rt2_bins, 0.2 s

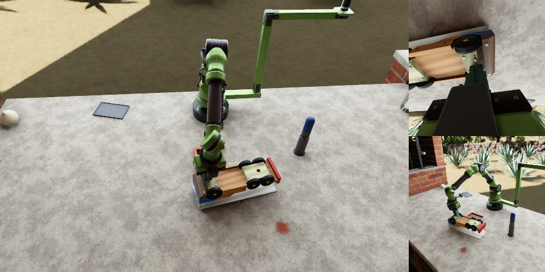R 454 -54 867, -20 -4 -98, 20 -98 0, 6. Camera 1060 -115 1685, -70 6 -71, 7 100 1

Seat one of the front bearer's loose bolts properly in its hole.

0 128 129 128 126 132 129 254
